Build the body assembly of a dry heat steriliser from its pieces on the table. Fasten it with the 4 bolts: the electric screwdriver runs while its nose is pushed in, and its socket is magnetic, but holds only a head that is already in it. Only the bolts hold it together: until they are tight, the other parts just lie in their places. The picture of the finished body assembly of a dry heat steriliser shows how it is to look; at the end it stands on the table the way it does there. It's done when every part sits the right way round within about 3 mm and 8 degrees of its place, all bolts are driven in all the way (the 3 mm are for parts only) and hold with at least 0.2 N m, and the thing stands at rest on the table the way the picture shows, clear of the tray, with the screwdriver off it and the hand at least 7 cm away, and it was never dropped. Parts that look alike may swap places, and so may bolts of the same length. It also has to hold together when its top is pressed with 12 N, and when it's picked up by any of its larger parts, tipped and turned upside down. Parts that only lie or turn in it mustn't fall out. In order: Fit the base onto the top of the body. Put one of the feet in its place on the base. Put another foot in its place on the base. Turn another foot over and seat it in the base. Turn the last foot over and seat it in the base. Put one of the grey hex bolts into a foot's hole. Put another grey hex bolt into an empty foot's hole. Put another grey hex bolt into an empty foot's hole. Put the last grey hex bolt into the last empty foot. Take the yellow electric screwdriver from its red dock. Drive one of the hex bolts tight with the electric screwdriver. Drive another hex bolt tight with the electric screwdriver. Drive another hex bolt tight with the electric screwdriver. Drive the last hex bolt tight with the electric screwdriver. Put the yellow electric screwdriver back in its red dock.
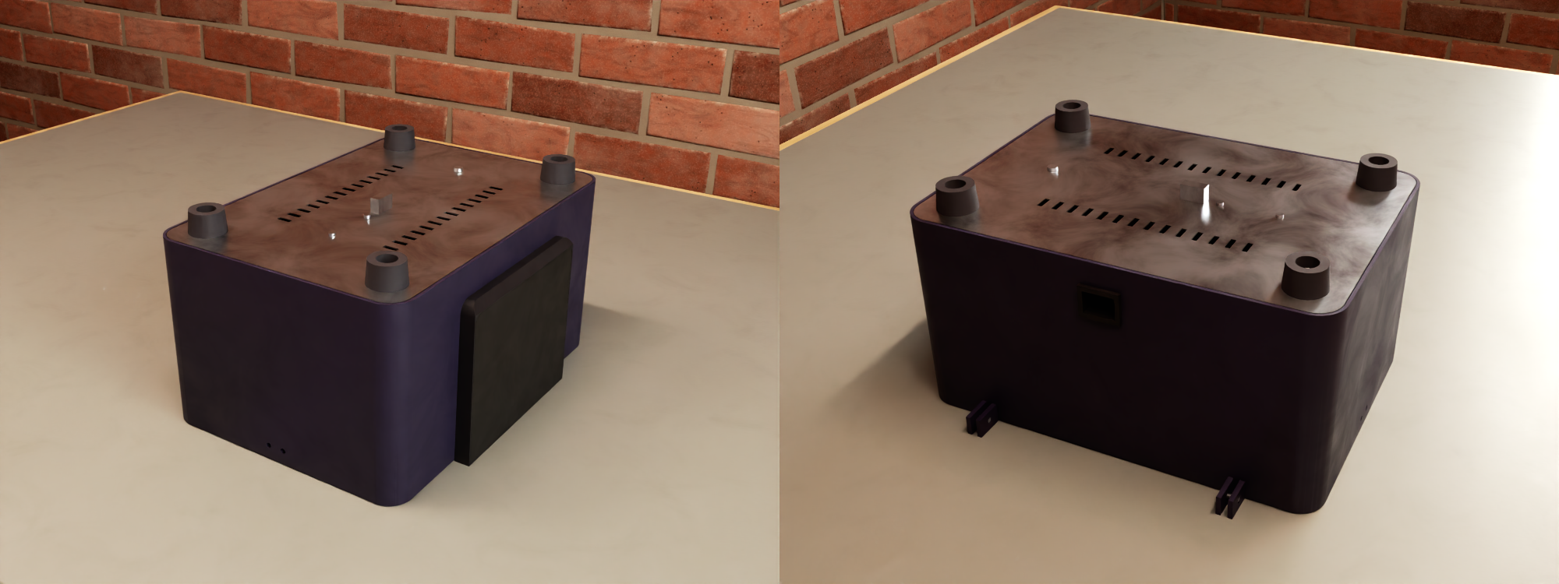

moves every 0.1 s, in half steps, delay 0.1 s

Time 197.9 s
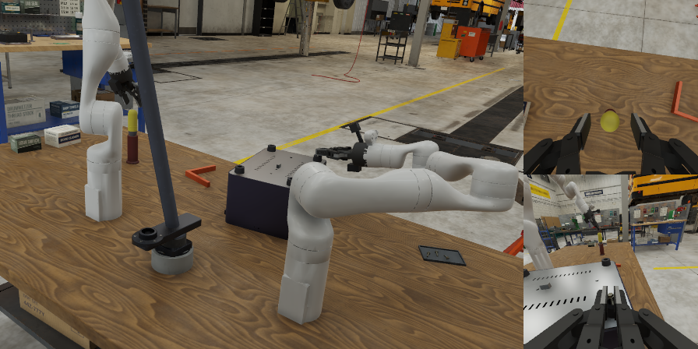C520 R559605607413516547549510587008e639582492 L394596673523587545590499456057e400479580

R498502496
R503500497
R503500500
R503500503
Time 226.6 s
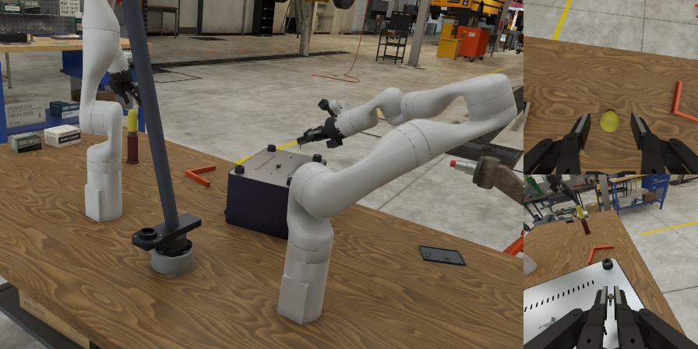C520 R539597612431548554566512574009e628542501 L394596673523587545590499456057e400479580

R424496550530494508500
R437506541526494507500
R456516528517496505500
R477520517511500502500
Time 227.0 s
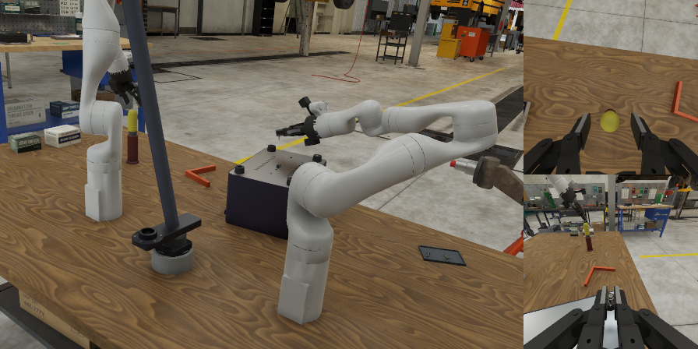C520 R524596622426533558562500579009e628558512 L394596673523587545590499456057e400479580

R489520509
R496518502501500501500
R499510499
hold
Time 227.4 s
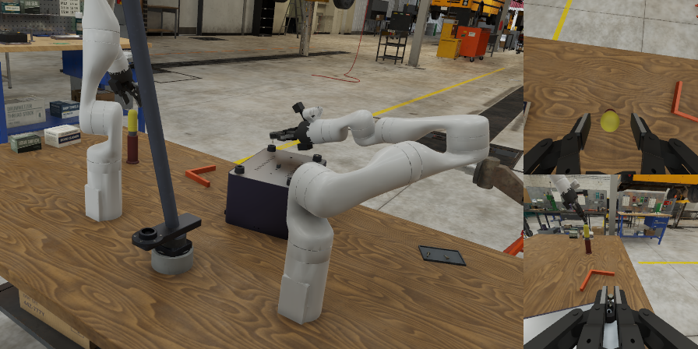C520 R522600623425530559561497579009e628563514 L394596673523587545590499456057e400479580

hold
R500500500
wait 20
R499504499
R497508500
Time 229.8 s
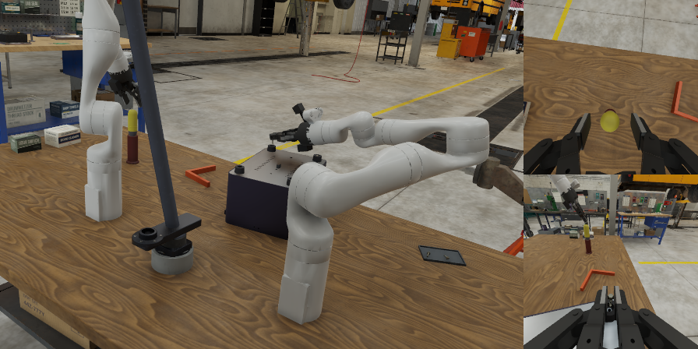C520 R522600623425530559562498579009e628563514 L394596673523587545590499456057e400479580

R497514500
R500514500
R501514499
R500510500
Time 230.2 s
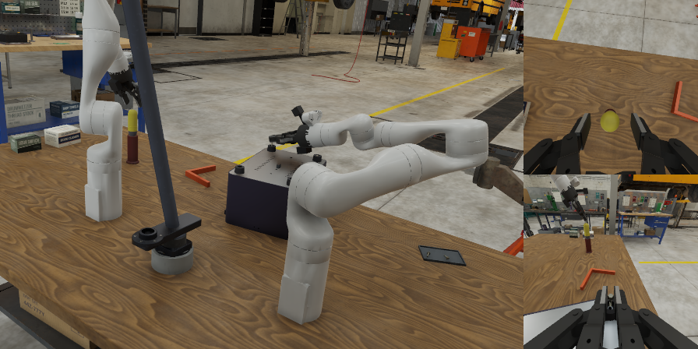C520 R522603623425530559561498579009e629565514 L394596673523587545590499456057e400479580

R500508500
R501506499
hold
R500502503
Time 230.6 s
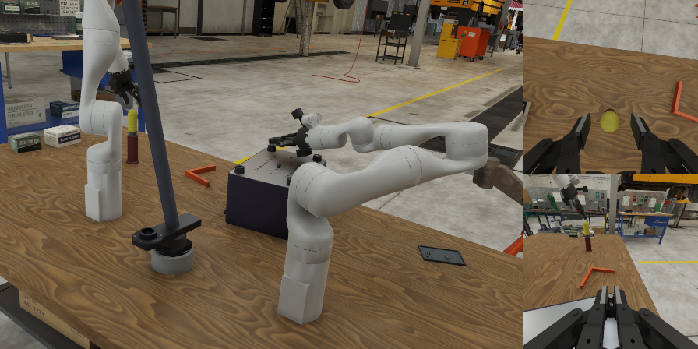C520 R522604623425530559562498579009e629566514 L394596673523587545590499456057e400479580

hold
R496502502
R497500497
R500500497
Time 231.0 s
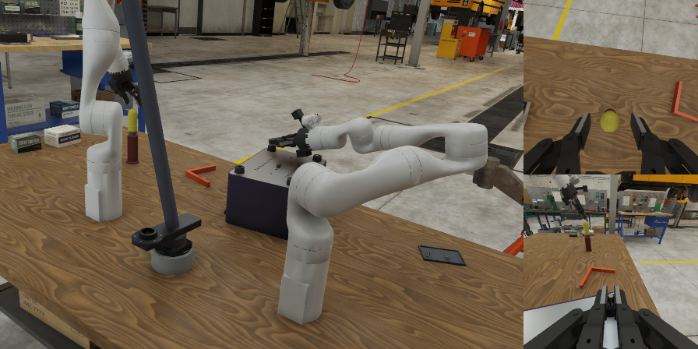C520 R521605623425530559562498579009e629567514 L394596673523587545590499456057e400479580

R504498498
R504498501
R503500503
R499504501
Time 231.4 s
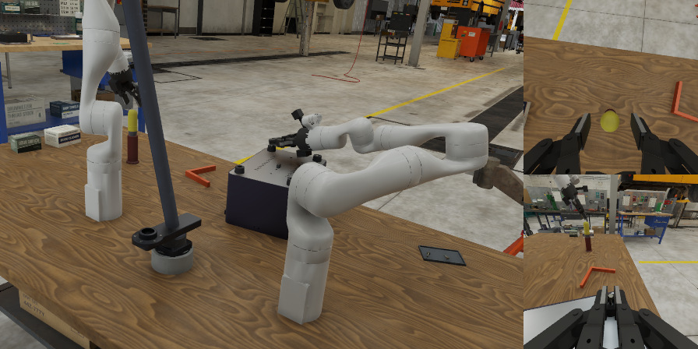C520 R522605623425530559562498579009e629566514 L394596673523587545590499456057e400479580

hold
R499502499
hold
hold
hold
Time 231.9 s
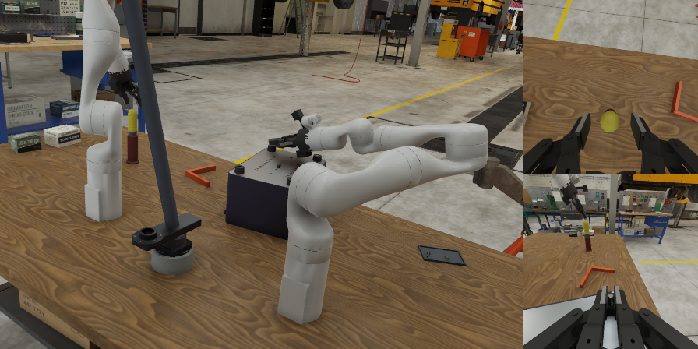C520 R522605623425530559562498579009e629567514 L394596673523587545590499456057e400479580

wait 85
R500500500500500500505
hold
hold
hold
hold
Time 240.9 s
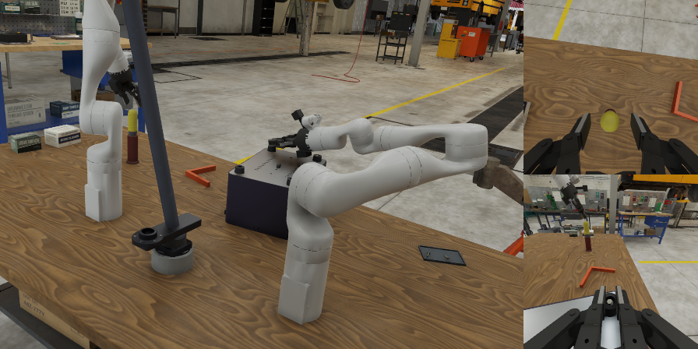C520 R522605623425530559562498579014e629567514 L394596673523587545590499456057e400479580

R500496500
R499490499
R500480500
R500472500
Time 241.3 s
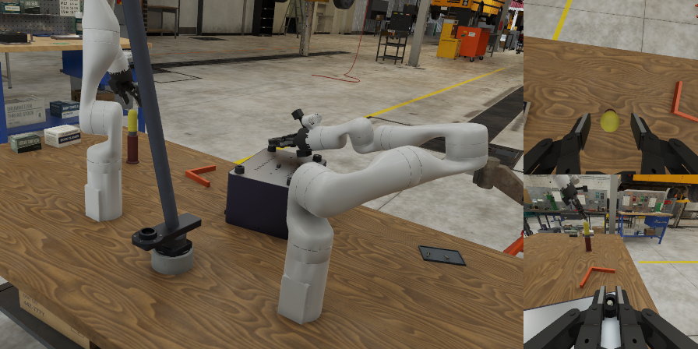C520 R521604623425530559562498579014e629565514 L394596673523587545590499456057e400479580

R508466497496502499500
R518466486490502499500
R534476477484504500500
R546490466477506499500
